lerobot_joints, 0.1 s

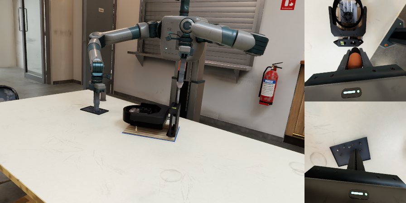R joints 74 32 -104 84 -102 67 -110, 638 -199 15, 0 1 -100, 24 97 1, 2. L joints 78 56 -72 118 -92 100 4, 529 304 276, 0 -1 -100, -84 -55 1, 35. Torso joints 769. Base. Camera 1597 917 475, -78 -57 -26, -60 79 8
{"right_j1.pos": 74.4, "right_j2.pos": 31.8, "right_j3.pos": -104.0, "right_j4.pos": 83.7, "right_j5.pos": -101.7, "right_j6.pos": 66.5, "right_j7.pos": -110.1, "right_grip.pos": 1, "left_j1.pos": 77.9, "left_j2.pos": 56.1, "left_j3.pos": -71.9, "left_j4.pos": 118.0, "left_j5.pos": -92.4, "left_j6.pos": 99.8, "left_j7.pos": 3.9, "left_grip.pos": 27, "t1.pos": 769.5, "forward.pos": 0.0, "left.pos": 0.0, "turn_left.pos": 0.0}

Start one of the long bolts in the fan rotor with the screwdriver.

{"right_j1.pos": 74.4, "right_j2.pos": 31.8, "right_j3.pos": -104.0, "right_j4.pos": 83.7, "right_j5.pos": -101.7, "right_j6.pos": 66.5, "right_j7.pos": -110.1, "right_grip.pos": 0, "left_j1.pos": 77.7, "left_j2.pos": 56.0, "left_j3.pos": -72.1, "left_j4.pos": 117.9, "left_j5.pos": -92.9, "left_j6.pos": 99.6, "left_j7.pos": 3.8, "left_grip.pos": 20, "t1.pos": 769.6, "forward.pos": 0.0, "left.pos": 0.0, "turn_left.pos": 0.0}
